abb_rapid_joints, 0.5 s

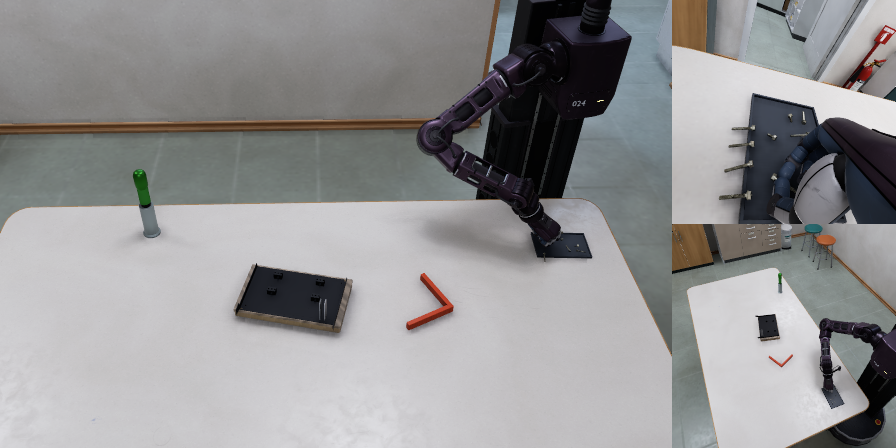R joints 14 64 -59 121 58 -39 4, 282 -138 10, -26 12 -96, 65 75 -9, 0, tips 15 34 90, 16 45 91, 6 36 57, -8 34 51, -18 34 46. Torso joints 686. Base. Camera 1550 -1029 1328, -73 17 -66, 22 97 1
MoveAbsJ [14.2,63.6,-59.3,121.0,57.8,-38.6,4.4], vmax, fine, tool0;
g_MoveTo 0.0;
Set_thumb [15.0,33.7,89.8];
Set_index [15.8,45.0,90.8];
Set_middle [5.7,36.3,56.8];
Set_ring [-8.2,34.3,50.8];
Set_little [-18.2,33.6,46.4];
Set_torso [686.1];
Set_base [0.0,0.0,0.0];

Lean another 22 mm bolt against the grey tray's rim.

MoveAbsJ [18.6,63.1,-60.8,118.1,67.3,-40.3,-4.3], vmax, fine, tool0;
Set_thumb [15.0,34.4,89.6];
Set_index [15.9,43.2,89.9];
Set_middle [5.7,36.4,56.7];
Set_ring [-8.3,34.2,51.2];
Set_little [-18.0,33.6,46.5];
Set_base [0.1,0.0,0.0];
